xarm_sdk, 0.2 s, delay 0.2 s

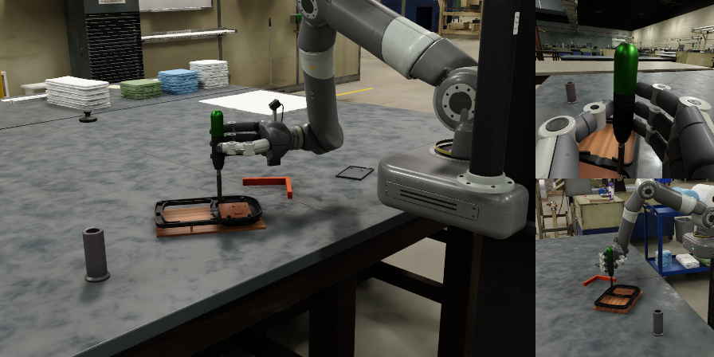R 622 156 170, 35 94 2, 94 -35 -1, 24, tips 0 -26 175, 30 21 178, 0 22 178, -30 22 178. Base. Camera -533 1065 542, 70 -64 -30, -68 -73 -1
arm.set_servo_cartesian([621.9, 155.7, 169.9, -27.2, -88.9, -83.3])
arm.set_gripper_position(135)
arm.move_thumb(0.0, -25.8, 175.4)
arm.move_index(30.3, 21.4, 177.7)
arm.move_middle(0.0, 21.6, 177.9)
arm.move_ring(-30.3, 21.6, 177.8)
base.move(0.0, 0.0, 0.0)

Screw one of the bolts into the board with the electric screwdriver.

arm.set_servo_cartesian([620.6, 157.6, 168.7, -28.3, -89.1, -82.2])
arm.set_gripper_position(52)
arm.move_thumb(0.0, -3.7, 167.2)
arm.move_index(30.3, 8.3, 173.0)
arm.move_middle(0.0, 9.7, 174.0)
arm.move_ring(-30.3, 9.3, 173.7)
